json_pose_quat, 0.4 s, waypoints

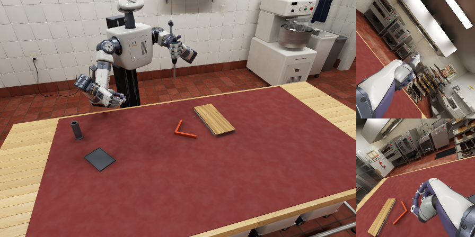R 555 -420 270, 38 82 -42, 90 -44 -4, 0, tips 18 41 106, 19 54 107, 7 45 63, -11 43 56, -22 41 51. L 636 -199 492, 22 -97 5, -97 -22 -6, 0, tips 66 -95 79, 22 -44 77, 5 -42 76, -11 -39 75, -29 -45 76. Base. Camera 1396 -901 833, -56 57 -59, 72 70 0
{"right": {"position": [0.555, -0.420, 0.270], "rotation": [0.300, -0.719, -0.438, -0.449], "gripper": 0.000, "thumb": [0.018, 0.041, 0.106], "index": [0.019, 0.054, 0.107], "middle": [0.007, 0.045, 0.063], "ring": [-0.011, 0.043, 0.056], "little": [-0.022, 0.041, 0.051]}, "left": {"position": [0.636, -0.199, 0.492], "rotation": [0.435, 0.522, -0.448, 0.580], "gripper": 0.000, "thumb": [0.066, -0.095, 0.079], "index": [0.022, -0.044, 0.077], "middle": [0.005, -0.042, 0.076], "ring": [-0.011, -0.039, 0.075], "little": [-0.029, -0.045, 0.076]}, "base": [0.000, 0.000, 0.000]}

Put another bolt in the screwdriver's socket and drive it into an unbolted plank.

{"right": {"position": [0.574, -0.327, 0.270], "rotation": [0.446, -0.562, -0.521, -0.463], "thumb": [0.019, 0.045, 0.104], "index": [0.020, 0.050, 0.104], "ring": [-0.011, 0.044, 0.055], "little": [-0.021, 0.041, 0.051]}, "left": {"position": [0.635, -0.199, 0.493], "rotation": [0.435, 0.523, -0.449, 0.579], "thumb": [0.064, -0.096, 0.080], "index": [0.022, -0.045, 0.073], "middle": [0.005, -0.043, 0.071], "ring": [-0.011, -0.040, 0.071], "little": [-0.029, -0.045, 0.075]}}
